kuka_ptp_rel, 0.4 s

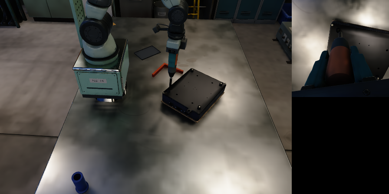R joints 1 15 -4 135 2 31 9, 324 -58 243, -1 0 -100, 26 96 0, 37. Camera 266 -872 831, -5 70 -71, 100 7 -1

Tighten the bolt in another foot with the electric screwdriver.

PTP_REL {A1 -7.13, A2 2.59, A3 1.93, A4 -11.61, A5 -0.78, A6 9.01, A7 9.78}
GRIP(0.0)
